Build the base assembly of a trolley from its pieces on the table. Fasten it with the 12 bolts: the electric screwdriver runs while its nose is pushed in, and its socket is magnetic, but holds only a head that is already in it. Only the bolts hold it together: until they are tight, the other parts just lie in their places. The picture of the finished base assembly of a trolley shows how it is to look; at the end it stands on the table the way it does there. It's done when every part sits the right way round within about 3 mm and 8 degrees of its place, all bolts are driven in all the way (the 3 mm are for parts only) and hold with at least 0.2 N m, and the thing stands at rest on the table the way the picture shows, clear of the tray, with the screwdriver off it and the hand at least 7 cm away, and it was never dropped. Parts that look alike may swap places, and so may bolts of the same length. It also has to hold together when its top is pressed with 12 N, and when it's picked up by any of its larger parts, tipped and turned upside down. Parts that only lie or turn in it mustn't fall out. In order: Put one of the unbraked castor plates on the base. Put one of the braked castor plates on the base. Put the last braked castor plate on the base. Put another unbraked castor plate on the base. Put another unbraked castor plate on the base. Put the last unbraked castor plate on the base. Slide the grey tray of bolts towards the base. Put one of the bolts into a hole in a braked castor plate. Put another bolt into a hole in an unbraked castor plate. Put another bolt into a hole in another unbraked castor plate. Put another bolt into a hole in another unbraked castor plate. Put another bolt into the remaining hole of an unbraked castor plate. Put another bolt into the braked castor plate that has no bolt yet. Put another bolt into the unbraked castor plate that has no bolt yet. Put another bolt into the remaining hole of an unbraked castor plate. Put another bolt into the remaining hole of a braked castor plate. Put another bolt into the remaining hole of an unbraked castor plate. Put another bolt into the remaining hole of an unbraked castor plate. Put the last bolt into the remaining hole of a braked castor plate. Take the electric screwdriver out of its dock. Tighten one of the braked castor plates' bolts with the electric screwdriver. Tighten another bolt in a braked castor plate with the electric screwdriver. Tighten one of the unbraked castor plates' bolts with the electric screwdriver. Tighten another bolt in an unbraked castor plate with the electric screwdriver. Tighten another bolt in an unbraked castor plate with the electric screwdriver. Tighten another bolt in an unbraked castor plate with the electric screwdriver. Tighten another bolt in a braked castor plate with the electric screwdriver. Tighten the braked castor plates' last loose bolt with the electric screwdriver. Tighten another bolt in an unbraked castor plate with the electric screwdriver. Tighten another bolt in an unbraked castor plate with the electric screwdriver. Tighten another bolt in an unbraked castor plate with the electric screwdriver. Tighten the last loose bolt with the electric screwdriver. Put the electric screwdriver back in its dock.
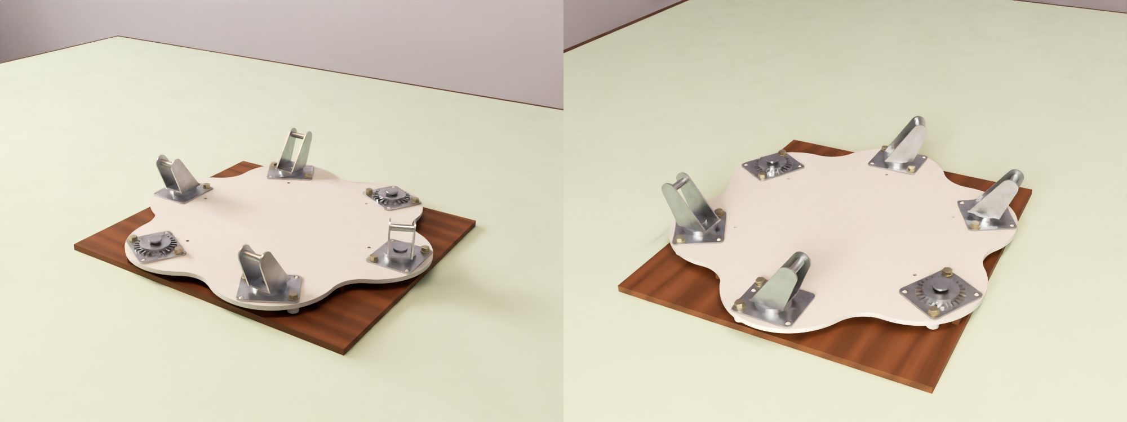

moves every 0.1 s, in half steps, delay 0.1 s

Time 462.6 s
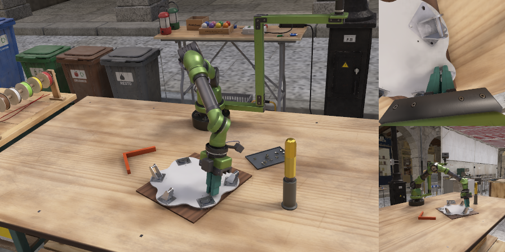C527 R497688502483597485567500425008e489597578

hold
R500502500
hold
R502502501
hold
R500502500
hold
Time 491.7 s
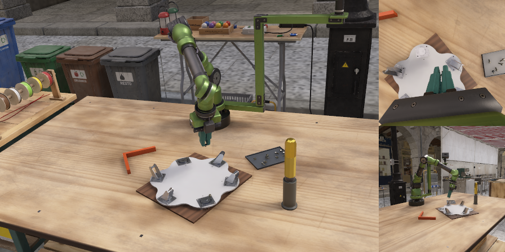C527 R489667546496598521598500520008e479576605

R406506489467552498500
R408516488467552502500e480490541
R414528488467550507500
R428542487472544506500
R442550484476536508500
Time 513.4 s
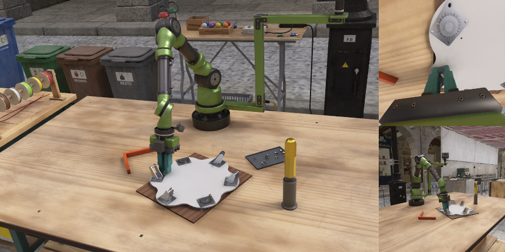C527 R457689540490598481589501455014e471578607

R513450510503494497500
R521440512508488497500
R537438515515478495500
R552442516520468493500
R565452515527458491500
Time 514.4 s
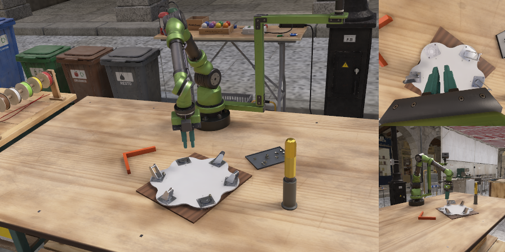C527 R486669547498599517599500511014e478577604

R592508512533452509500
R592508512532450512500
R594510511531450514500
R595516509529452518500
R593524510526452521500
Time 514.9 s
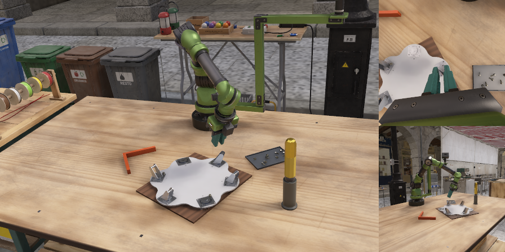C527 R511671550474588539584500554014e493586586

R591528510525450523500
R586532510523450524500
R584534509520450525500
R580536510517450528500
R576534508514454529500
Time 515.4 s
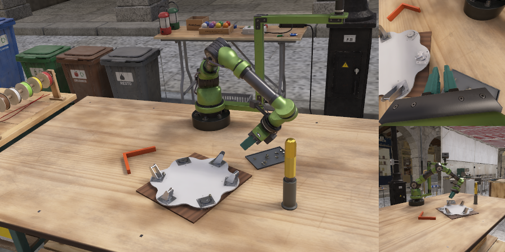C527 R534679552438569537551500586014e523601576

R566532507509458525500
R554530506506466522500
R536528506505476515500
R522522504503486510500
R508516501500492504500
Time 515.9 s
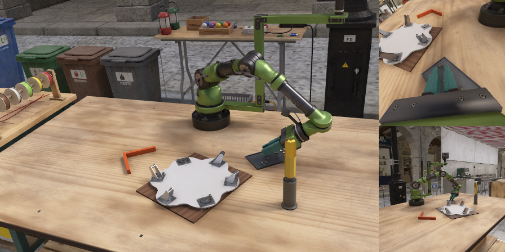C527 R548687554417552519522500598014e544613579

R503510499
hold
hold
hold
hold
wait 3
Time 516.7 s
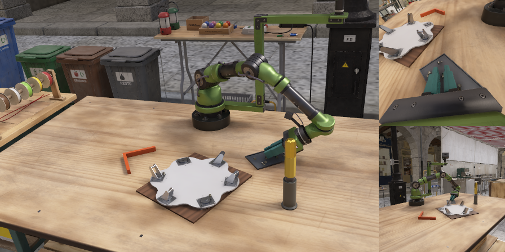C527 R549689554416551517519500598014e544613579

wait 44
R500504500
R501506498500502500500
R501510496
R501510496
R501510498
R501506498
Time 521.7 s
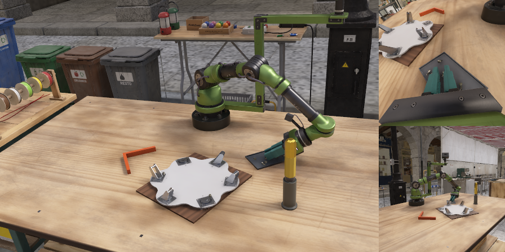C527 R549691554416551517520500598014e545616579

R500504500e494504493
R500500504
R500500504
hold
hold
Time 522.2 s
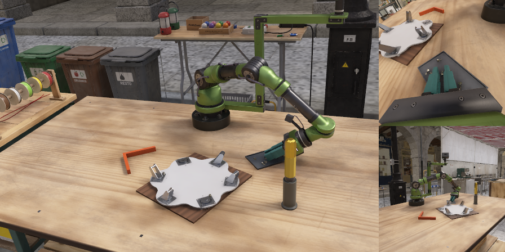C527 R549691554416551517520500598014e544616578

R500500500500500500497
hold
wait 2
R500500500500500500497
hold
R500500500500500500497
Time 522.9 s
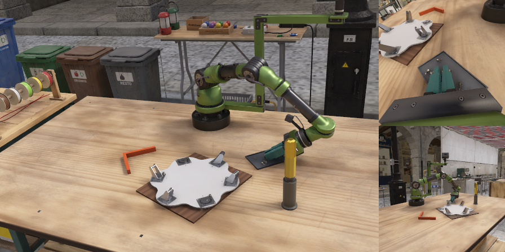C527 R549691554416551517520500598009e544616578

hold
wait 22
R500498500
R498494499
R494488498499504497500
R485478494498508493500
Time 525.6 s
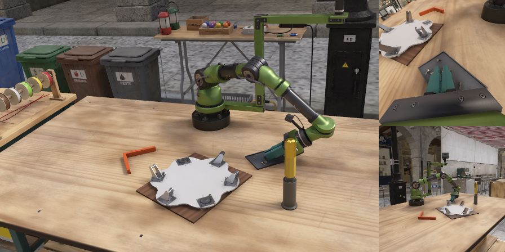C527 R549690554416551517520500598008e544615578

R473468487498512489500
R458456481496520483500
R444450474492528477500
R431454469489534472500
R422462468486536469500
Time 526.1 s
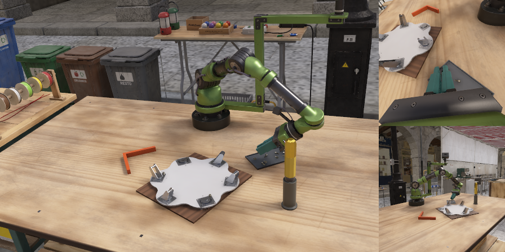C527 R538680549429565529538500593008e525602576

R414472467484536470500
R411482465483538472500e389466508
R409492462480538473500
R408496462478538474500
R406498461477536476500
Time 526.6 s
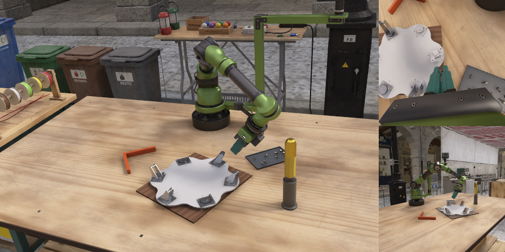C527 R515675540461585535567500574008e496592579

R408500462476536478500
R409498462473536481500
R411498463471536482500e423492537
R409498462470538484500
R410498461470538484500
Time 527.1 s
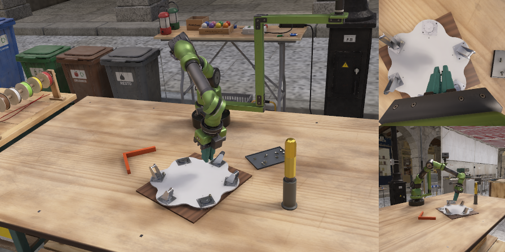C527 R490674529489597521588500547008e476590588

R411496459468536488500
R411498459468536489500
R416504461466536493500
R427514463468534494500
R441526464474528496500
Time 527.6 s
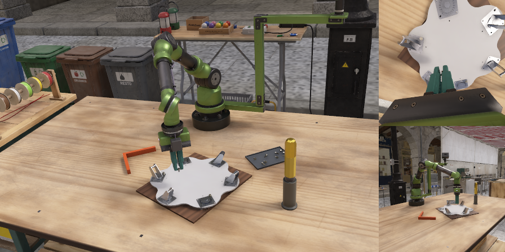C527 R467675519501600493599500514008e464590596

R456536470479522498500
R476542478485516500500
R491542484491510501500e486520492
R498534489
R501522492
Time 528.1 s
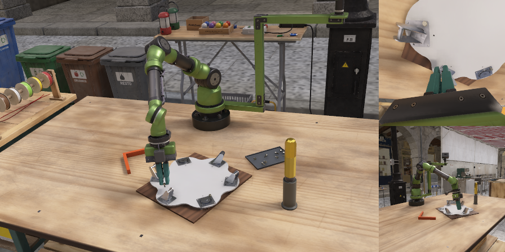C527 R459685512500598478600500498008e459596595

R501512496
R501508498
hold
hold
hold
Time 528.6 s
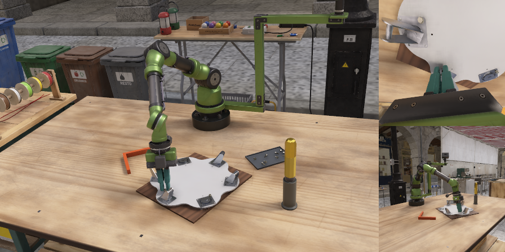C527 R459687511500598478600500498008e459597594

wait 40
R500502500
R500504500498500499500
R502504501
R502502501
R502502501
R500502500
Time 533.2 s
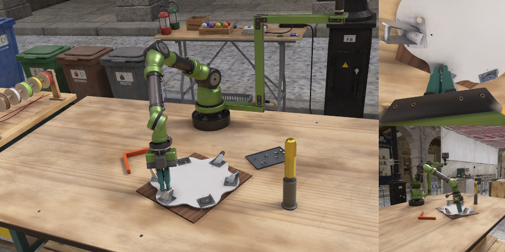C527 R459688511500597477600500498008e459597594

hold
R499500497
R501500498
hold
R499500502
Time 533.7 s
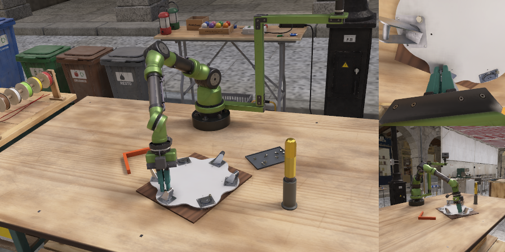C527 R459688511500597477600500498008e459597594

hold
R497502501
R498502499
R500502500
hold
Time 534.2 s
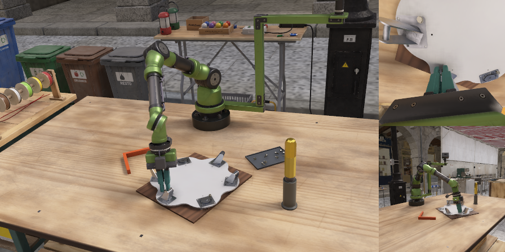C527 R459689511500597477600500498008e459597594

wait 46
R500502500504500500500
R500502500506500500500
R500504500506500500500
hold
R499504502
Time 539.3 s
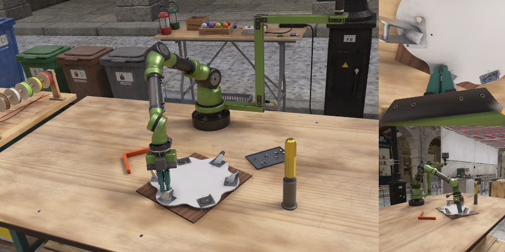C527 R459689511500598481600500498008e459599592

hold
hold
R500502500
hold
hold
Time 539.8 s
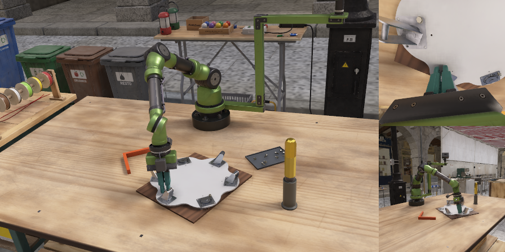C527 R459690511500598481600500498008e459599592

hold
R500500500500500500506
hold
hold
hold
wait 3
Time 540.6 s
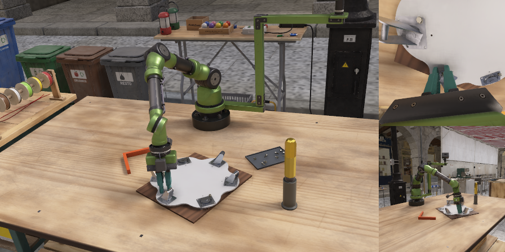C527 R459690511500598481600500498014e459599592

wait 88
R500496500
R500486504
R501474509
R503458514502500501500
R510444519506498500500
R524438527513496501500
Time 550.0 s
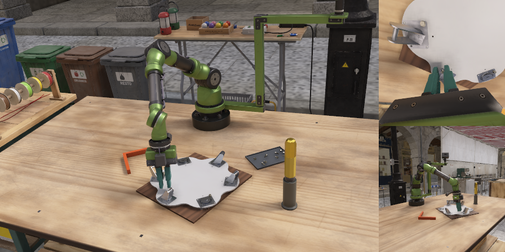C527 R460683514500598482600500499014e461593596

R539438532520496499500
R560448539526494499500
R576462542532494502500
R585480546533492502500
R589492546533492502500e536502473
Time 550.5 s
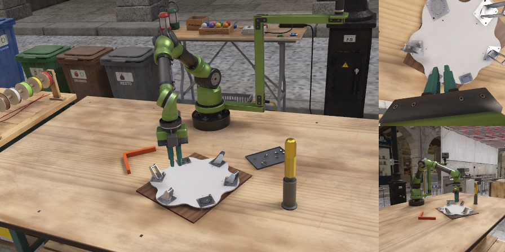C527 R474669523500600503600500504014e471587595

R592502545536492501500
R593508543535492503500
R592508545533492502500
R590506544533494504500
R588512543535494505500
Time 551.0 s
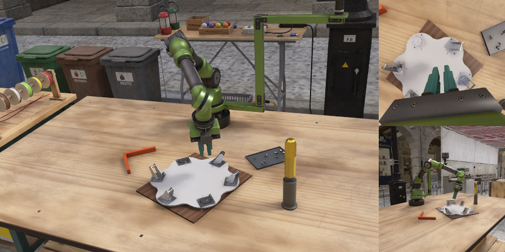C527 R499670535496594534599500511014e483590585

R588524543535492505500
R587532542533492504500
R586536544533492504500
R582538543532492506500
R578540541532492506500e555562459
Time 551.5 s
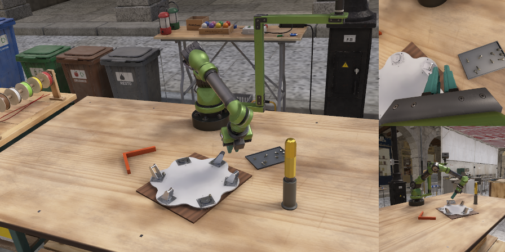C527 R522677547489579561598500518014e497601573

R567538537530494505500
R556536533526494506500
R540532524517496505500
R528528517512498503500
R514520508508498501500
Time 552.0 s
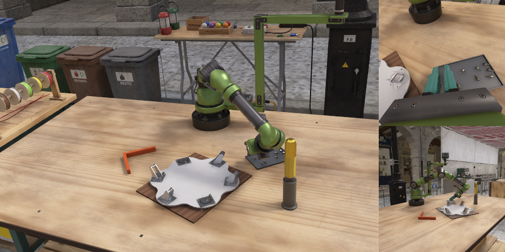C527 R537686555481562576597501524014e509614567

R506512502
R501506498
R500502500
hold
R500500500
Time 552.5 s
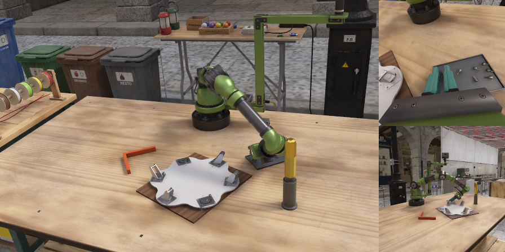C527 R539689556480560577597500524014e510616566

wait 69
R500502500
R498504499
R498508499500498500500
R497510501
R497512501500498500500
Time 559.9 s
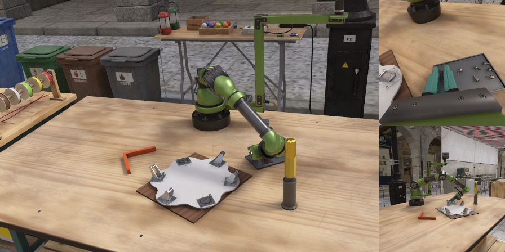C527 R539690556480560577597500525014e510617566

R497508501
R500504500
R500502500
R500502500500500500497
hold
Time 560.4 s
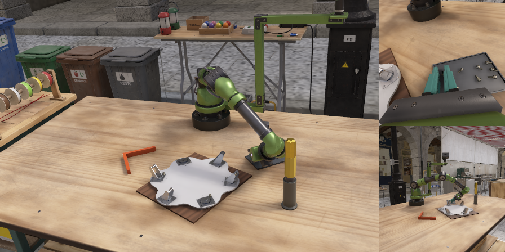C527 R538692556479560577597500526014e510618566

hold
R500500500500500500497
hold
R500500500500500500497
hold
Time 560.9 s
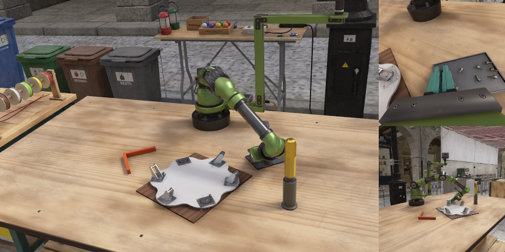C527 R538692556479560577597500526009e510618566

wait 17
R500498500
R500494500498500499500
R499488497494504498500
R497482492490510498500
R492476486484520498500
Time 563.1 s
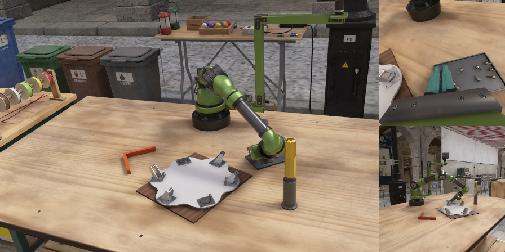C527 R538689555483563575597500523008e508615567

R488472480474528494500
R486470475465536495500e431440529
R484468470460542497500
R483468466459544501500
R483470466457544505500
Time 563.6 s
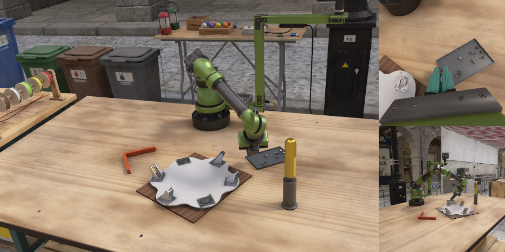C527 R534681548506584554599500489008e492598576

R482474465458544509500
R480478462459544512500
R482482459460546514500
R478484457461546517500
R478486457464544520500
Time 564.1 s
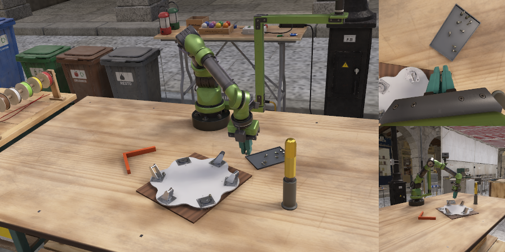C527 R529676538509599515586500449008e490583590

R479490455465544525500
R481496456468544528500e539482515
R483502461469544529500
R483516467474542528500
R485528473478536528500
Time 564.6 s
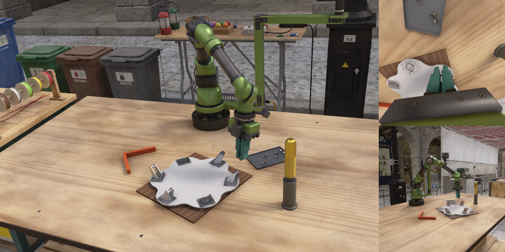C527 R523676527483598488560500420008e501579593

R486538480485528522500
R488544487490518515500
R488542491494510509500
R491534494
R495522496
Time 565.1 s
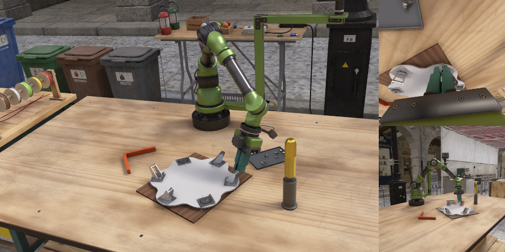C527 R520686524468593483546500411008e508585586

R499512497
R501506498
hold
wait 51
R502502501
R502504501
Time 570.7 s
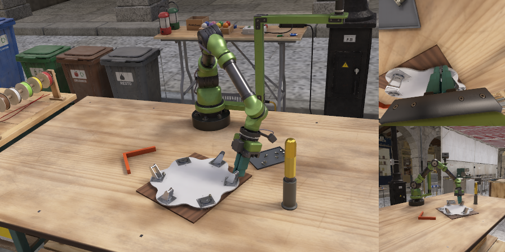C527 R520688523469593483547500412008e508585585

hold
R500502500
R499502502
hold
hold
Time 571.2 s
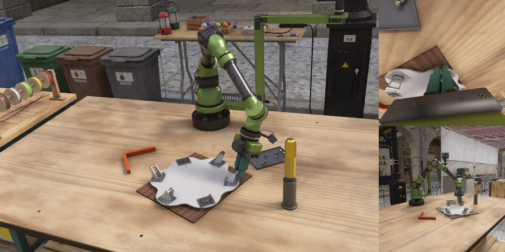C527 R520689524469593483547500412008e508586585

hold
R501500498
R501502498
hold
R499502502
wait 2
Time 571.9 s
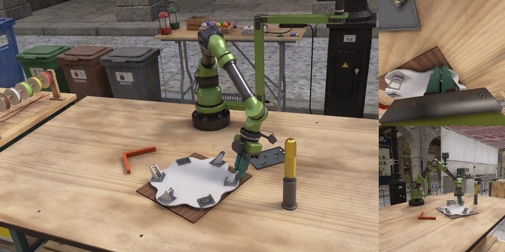C527 R520689524469593483547500412008e508586585

R500502500
hold
hold
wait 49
R500502500502500501500
hold
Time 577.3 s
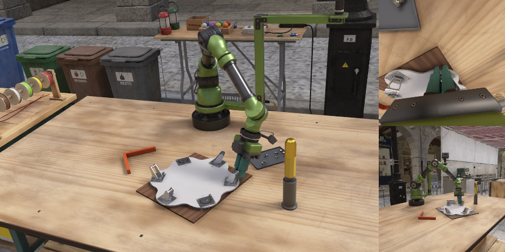C527 R520689524469593483547500412008e508586585

R500504500
hold
R502502501
R502502501
hold
